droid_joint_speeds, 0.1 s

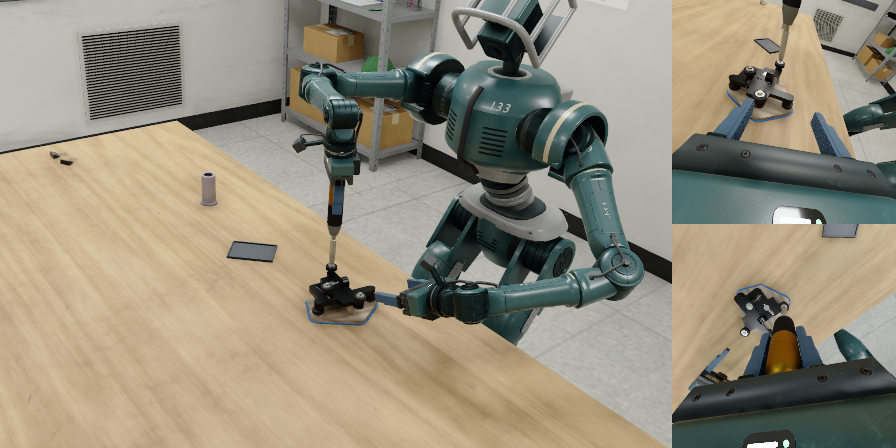R joints 95 20 -86 86 -86 97 -84, 484 -53 222, -1 -1 -100, -50 -87 1, 34. L joints 39 50 -51 88 -51 62 -84, 463 141 98, 0 -93 -37, -100 0 0, 80. Torso joints 355. Base. Camera 1401 1041 948, -57 -67 -48, -78 62 6

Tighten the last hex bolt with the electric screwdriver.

[-0.02, 0.00, -0.01, 0.01, -0.02, -0.02, 0.00, 0.99, 0.00, 0.00, 0.00, 0.00, 0.00, 0.00, 0.00, 0.27, -0.001, 0.000, 0.000, 0.00]
